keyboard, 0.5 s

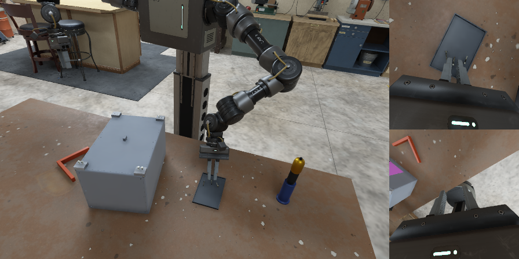R -567 394 1005, 13 97 -20, -73 23 64, 39. L 102 649 596, -2 86 -50, -100 0 4, 12. Base. Camera 678, 3 58 81, 100 -5 0

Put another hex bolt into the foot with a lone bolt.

L> f9
